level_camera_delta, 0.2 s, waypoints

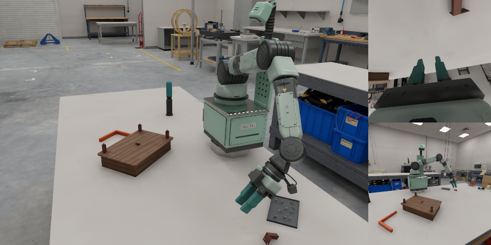R 187 567 734, -62 77 -13, 21 0 -98, 30. Camera 659, 0 37 93, 100 -1 0

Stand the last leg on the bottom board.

R542511482500496499500
